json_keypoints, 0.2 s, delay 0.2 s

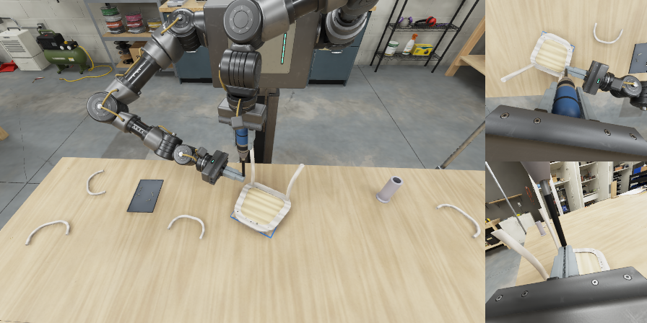R 456 -53 138, 34 93 -12, 94 -34 -3, 2. L 461 -45 298, 0 0 -100, -29 -96 0, 35. Base. Camera 910 -15 713, -67 -5 -74, -5 100 -2
{"right": {"points": [415.8, -164.7, 152.4, 446.3, -49.0, 138.0, 466.5, -56.4, 137.2]}, "left": {"points": [460.4, -44.4, 417.6, 452.8, -71.1, 297.7, 468.5, -18.7, 297.5]}, "base": [0.0, 0.0, 0.000]}

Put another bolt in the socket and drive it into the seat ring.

{"right": {"points": [420.2, -165.1, 126.0, 451.5, -48.9, 127.7, 470.5, -55.7, 127.0]}, "left": {"points": [460.5, -44.4, 417.0, 457.6, -54.4, 297.0, 463.3, -35.3, 297.0]}}
